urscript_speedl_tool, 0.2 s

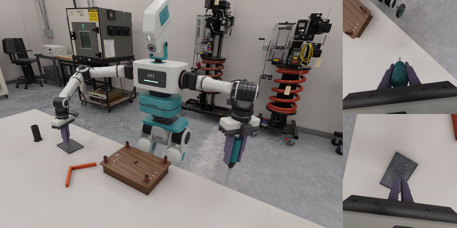R -629 645 993, -5 100 0, -23 -1 -97, 8. L 239 417 560, 0 100 0, 95 0 32, 37. Base. Camera 687, 1 40 92, 100 -4 0

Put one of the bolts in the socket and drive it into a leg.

speedl(in_tool([-0.011, 0.016, 0.016, 0.01, -0.01, -0.75]), a=5) # right
rq_move(237) # right
speedl(in_tool([0.000, 0.000, 0.000, 0.00, 0.00, 0.00]), a=5) # left
rq_move(255) # left
set_base([0.000, 0.000, 0.00])
